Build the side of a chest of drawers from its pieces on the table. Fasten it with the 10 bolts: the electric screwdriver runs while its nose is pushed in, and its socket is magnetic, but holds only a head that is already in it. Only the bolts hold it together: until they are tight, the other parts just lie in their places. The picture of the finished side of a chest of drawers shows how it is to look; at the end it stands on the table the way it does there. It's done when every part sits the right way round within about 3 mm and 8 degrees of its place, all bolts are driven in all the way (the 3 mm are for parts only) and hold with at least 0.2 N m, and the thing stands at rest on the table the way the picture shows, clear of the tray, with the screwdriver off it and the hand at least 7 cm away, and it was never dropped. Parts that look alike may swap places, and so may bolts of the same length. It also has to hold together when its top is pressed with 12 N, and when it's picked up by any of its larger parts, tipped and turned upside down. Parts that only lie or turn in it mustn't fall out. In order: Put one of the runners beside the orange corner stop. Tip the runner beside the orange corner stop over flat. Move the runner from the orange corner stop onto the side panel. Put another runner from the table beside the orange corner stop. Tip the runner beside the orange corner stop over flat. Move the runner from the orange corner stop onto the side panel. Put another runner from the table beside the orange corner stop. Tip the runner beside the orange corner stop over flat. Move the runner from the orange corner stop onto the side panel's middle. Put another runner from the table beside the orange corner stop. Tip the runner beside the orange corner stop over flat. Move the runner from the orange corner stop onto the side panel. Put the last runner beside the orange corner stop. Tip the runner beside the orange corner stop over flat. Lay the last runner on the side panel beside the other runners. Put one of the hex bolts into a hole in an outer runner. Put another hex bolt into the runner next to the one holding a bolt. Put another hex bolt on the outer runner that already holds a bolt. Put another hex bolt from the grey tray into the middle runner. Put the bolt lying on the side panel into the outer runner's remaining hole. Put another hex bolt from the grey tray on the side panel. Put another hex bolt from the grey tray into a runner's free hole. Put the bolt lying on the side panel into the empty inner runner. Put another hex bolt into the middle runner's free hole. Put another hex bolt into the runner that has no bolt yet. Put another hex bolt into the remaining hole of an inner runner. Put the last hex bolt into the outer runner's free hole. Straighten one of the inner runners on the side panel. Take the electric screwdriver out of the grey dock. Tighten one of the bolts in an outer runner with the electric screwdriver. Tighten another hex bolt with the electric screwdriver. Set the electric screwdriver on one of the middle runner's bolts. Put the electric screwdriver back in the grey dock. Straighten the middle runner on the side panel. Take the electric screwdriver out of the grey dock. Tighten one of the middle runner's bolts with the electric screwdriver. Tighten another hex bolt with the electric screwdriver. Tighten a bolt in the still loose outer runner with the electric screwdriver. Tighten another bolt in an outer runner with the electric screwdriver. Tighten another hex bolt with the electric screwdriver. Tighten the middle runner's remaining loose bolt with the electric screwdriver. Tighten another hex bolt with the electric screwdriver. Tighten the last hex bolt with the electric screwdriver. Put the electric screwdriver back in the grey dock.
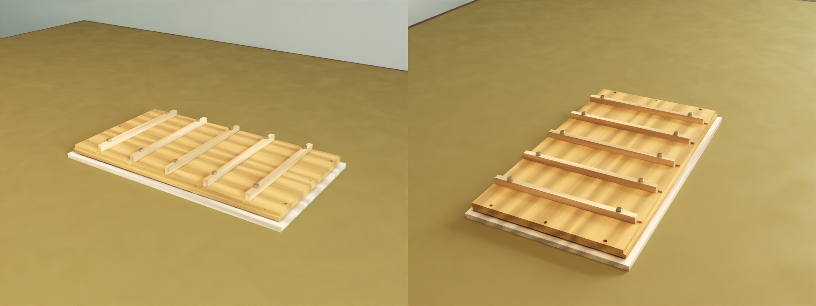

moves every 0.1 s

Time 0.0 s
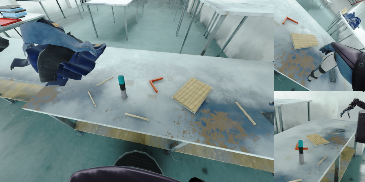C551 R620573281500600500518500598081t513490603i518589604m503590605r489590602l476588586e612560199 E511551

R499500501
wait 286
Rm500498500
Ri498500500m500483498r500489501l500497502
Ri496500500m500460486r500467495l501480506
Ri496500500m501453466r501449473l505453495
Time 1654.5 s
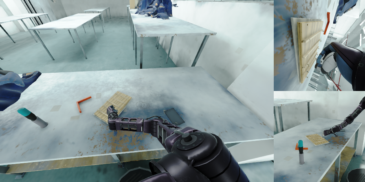C545 R458659356532555577407503536000t515533590i516543592m506537560r492534553l482533548e529618301 E466544

R505498492484500507500
R505499492483500507500
R505499492483501507500e513492508
R505499492483501507500
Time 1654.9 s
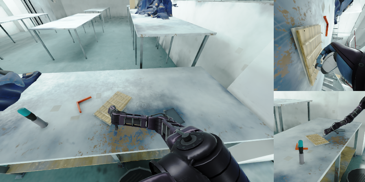C545 R460659353527572564407502536000t515533590i516543591m506537560r492534553l482533548e535616304 E466544

R505499492483500507500
R505499492483500507500
R505499493483500507500
R505500493483500507500t500501499
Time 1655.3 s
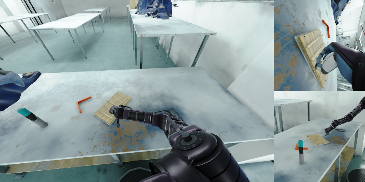C545 R462660349519588544407502536000t515533590i516543591m506537560r492534553l482533548e540614306 E466544

R506500493482500507500
R507500492482500507500
R507500492483501507500
R506500492483501507500
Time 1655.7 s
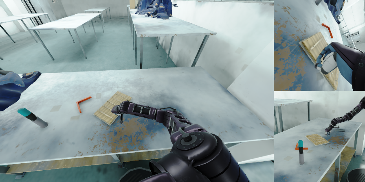C545 R464660345508598517407501536000t515533590i516543591m506537560r492534553l482533548e545611308 E466544

R505501492483500507500
R505501492482500507500
R506501493482500507500
R506501494483501507500
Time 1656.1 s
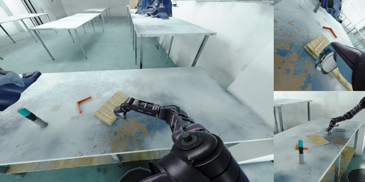C545 R467661342498600492407501536000t515533590i516543591m506537560r492534553l482533548e549608310 E466544

R504504495486501506500
R503509495490500505500
R502514496494500503500
R501518497
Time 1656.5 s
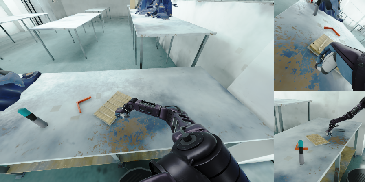C545 R468665340492598479407500536000t515533590i516543591m506537560r492534553l482533548e550608309 E466544

R500520498
R500519499
R501518499
R500515499
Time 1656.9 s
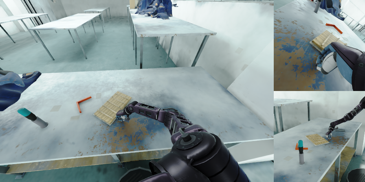C545 R468673340492597479407500536000t515533590i516543591m506537560r492534553l482533548e547611307 E466544

R500510499
R500505500
hold
Rt500501500
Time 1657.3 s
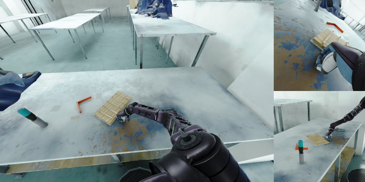C545 R468676340492597479407500536000t515533590i516543591m506537560r492534553l482533548e546612307 E466544

hold
hold
hold
hold
Rt500500499
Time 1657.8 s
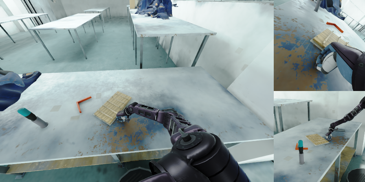C545 R468676340492597479407500536000t515533590i516543591m506537560r492534553l482533548e546612307 E466544

R500500499t500498500i500502500
Rt500496500i500504500
Rt500493500i499509500
Rt500495500m500500501r500500501l500500501
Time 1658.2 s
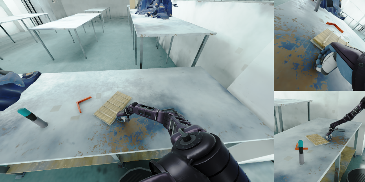C545 R468676340492598479407500536000t515529590i516548591m506537560r492534553l482533548e546612307 E466544

Rm500500502r500500502l500500502
hold
hold
hold
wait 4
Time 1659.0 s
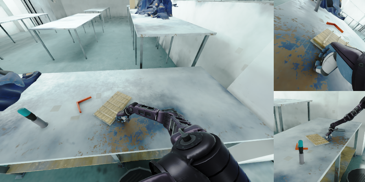C545 R468676340492598479407500536006t515526590i515552591m506537562r492534555l482533550e546612307 E466544

R500498499
R500496500
R501494502t500502500i500499500
R502492505t501507498i501494498m500500499r500500499l500500499
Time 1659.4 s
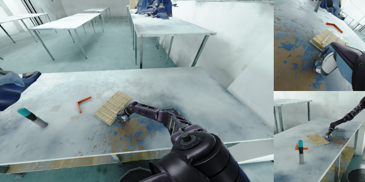C545 R468674341492598479407500536004t515528590i515552591m506537562r492534555l482533550e547611307 E466544

R504491508t501513494i502489494m500500497r500500497l500500498
R506491510t502515492i503487492
R505493509t499495503i499504503m499500502r500500502l500500501
Rt499493503r500500502
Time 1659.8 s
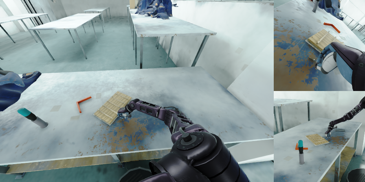C545 R470671344492597479407500536000t515533589i516546590m505537561r492534554l482533549e548610309 E466544

Rm500500502r500500502l500500502
R500500499t500497501
hold
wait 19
R498502497
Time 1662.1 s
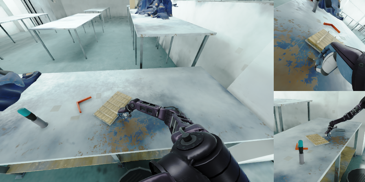C545 R471671345492598479407500536003t515528590i515550592m506537562r492534555l482533550e548609309 E466544

R496504494
R494507491
R493507490
R495508491
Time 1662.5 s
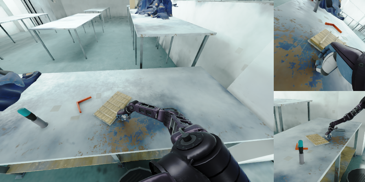C545 R469673342492597479407500536003t515528590i515550592m506537562r492534555l482533550e546611307 E466544

R497507494
R498506496
R499505498
R499503499
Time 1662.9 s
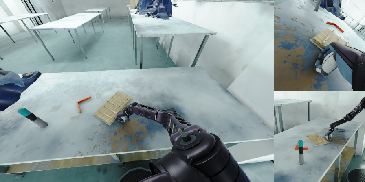C545 R468676340492597479407500536002t515528590i515550592m506537562r492534555l482533550e545612307 E466544

hold
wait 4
Rt499500501
Rt499505501i500496501
Rt500505501
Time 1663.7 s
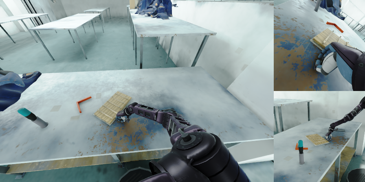C545 R467676340492598479407500536000t514531590i515548592m506537562r492534555l482533550e545612307 E466544

R500501500i501495500
Rt500503500i501495499
Rt500503500
Rt500499499i500499499
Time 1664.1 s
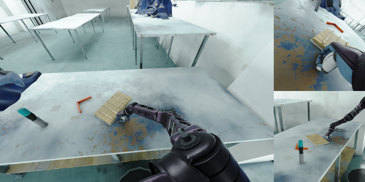C545 R468676341492598479407500536000t515533591i516544592m506537562r492534555l482533550e545612307 E466544

R500501499t500501499i500498499m500500498r500500499l500500498
Rm500500497r500500498
Rt500502499r500500497l500500498
Rm500500498l500500498
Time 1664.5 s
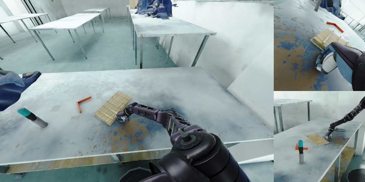C545 R468676340492598479407500536000t515533590i516544591m506537559r492534553l482533548e545612307 E466544

Rm500500498
Rr500501499l500501499e500503498
R500500499
R500498499t500501500
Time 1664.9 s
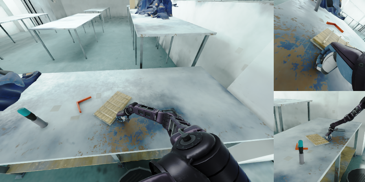C545 R468676340492597479407500536000t515533590i516544591m506537558r492535551l482534547e545613306 E466544

R500495499
R500490499
R499485498m500500501
R498481499
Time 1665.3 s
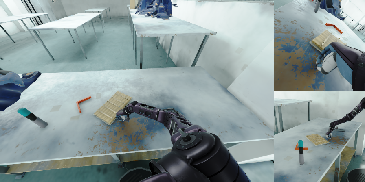C545 R468671340492598479407500536000t515533590i516544592m506537558r492535551l482534547e547612307 E466544

R499479500
R499476499r500500501
R499476498i500499499l500499501
R500478499
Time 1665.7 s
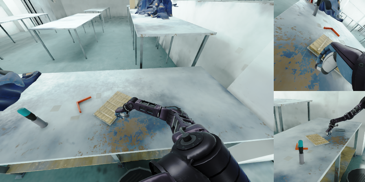C545 R468663340492598479407500537000t515533590i516544592m506537558r492535552l482534547e550609309 E466544

R500483499
R500490499
hold
hold
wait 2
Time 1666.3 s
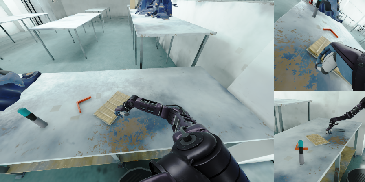C545 R468659340492598479407500536000t515533590i516544592m506537558r492535552l482533547e551607310 E466544

hold
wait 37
Rt501501500
hold
hold
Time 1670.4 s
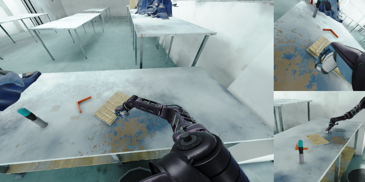C545 R468659340492598479407500536000t515533590i516544592m506537558r492535552l482533547e551607310 E466544

hold
R498499501503499498500
R497499502507499497500i500499500m500500501
R496498503510500496500r500499501
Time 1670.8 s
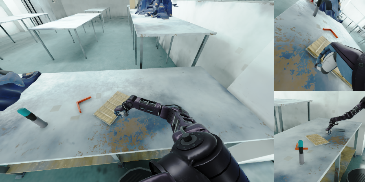C545 R467658341494598483407501536000t515533590i516544592m506537559r492535552l482533547e551607310 E466544

R495498504512500495500t499500500
R494497505515500493500l500500501
R494498506517499493500m500500501
R493498506517499493500t500501500
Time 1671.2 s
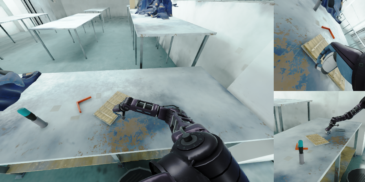C545 R465658344504600507406501535000t515533590i516544592m506537560r492534553l482533548e548608310 E466544

R493498507517500493500
R494498507517500492500
R494499506517499492500
R493499506517499493500
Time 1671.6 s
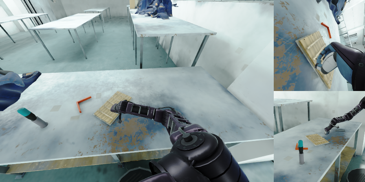C545 R463657348515594531406503535000t515533591i516544592m506537560r492534553l482533548e544610309 E466544

R493500506517500493500
R493500506517500492500
R493500506517499492500
R494499507517499493500
